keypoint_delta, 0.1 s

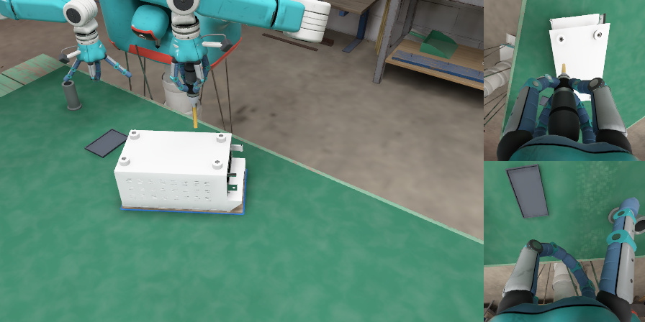R -434 692 1164, 0 100 0, -10 0 100, 0, tips 0 -5 111, 91 0 113, 0 5 110, -94 0 111. L -118 552 904, 2 100 -1, 59 -2 -81, 22, tips 0 17 122, 18 0 122, 0 -18 122, -17 0 122. Base. Camera 848, 0 66 75, 100 0 0

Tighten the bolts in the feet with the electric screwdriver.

R500499500500501500500501500t500500500i504500497m500500500r500500500 L460500502490499512508499487t500474483i463500472m501535474r535500474 B500500500
